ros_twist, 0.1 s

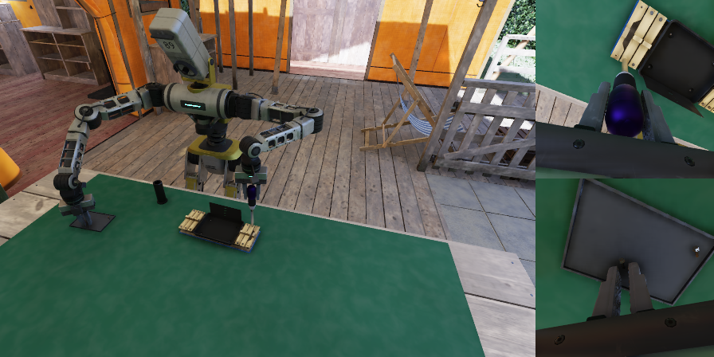R 543 -310 17, 0 0 -100, -66 75 0, 11. L 356 353 189, 0 0 -100, 26 -97 0, 35. Base. Camera 1111 638 852, -78 -23 -59, -30 95 2

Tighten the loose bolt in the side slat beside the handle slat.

right_twist: {linear: {x: 0.000, y: 0.000, z: 0.000}, angular: {x: 0.00, y: 0.00, z: 0.00}}
right_gripper: {position: 0.011}
left_twist: {linear: {x: 0.000, y: 0.000, z: 0.050}, angular: {x: 0.00, y: 0.00, z: 0.00}}
left_gripper: {position: 0.000}
cmd_vel: {linear: {x: 0.000, y: 0.000}, angular: {z: 0.00}}
